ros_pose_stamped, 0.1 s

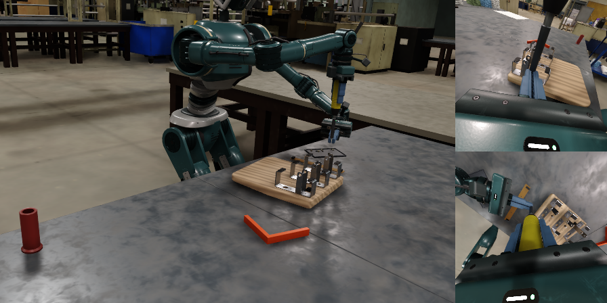R 518 2 1045, 1 0 -100, 71 -70 1, 33. L 516 12 891, 18 -96 -22, -98 -18 0, 2. Base. Camera 979 -1503 1353, -48 81 -33, 85 53 5
right_pose: {position: {x: 0.5176, y: 0.0022, z: 1.0445}, orientation: {x: 0.922, y: 0.386, z: 0.006, w: 0.002}}
right_gripper: {position: 0.0330}
left_pose: {position: {x: 0.5165, y: 0.0118, z: 0.8909}, orientation: {x: 0.600, y: -0.502, z: 0.480, w: 0.398}}
left_gripper: {position: 0.0021}
base: {forward: 0.0000, left: 0.0000, turn_left: 0.000}

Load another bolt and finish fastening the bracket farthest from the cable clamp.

right_pose: {position: {x: 0.5173, y: 0.0026, z: 1.0450}, orientation: {x: 0.922, y: 0.386, z: 0.008, w: -0.001}}
right_gripper: {position: 0.0001}
left_pose: {position: {x: 0.5160, y: 0.0120, z: 0.8910}, orientation: {x: 0.600, y: -0.501, z: 0.479, w: 0.398}}
left_gripper: {position: 0.0004}
base: {forward: -0.0001, left: -0.0002, turn_left: 0.000}
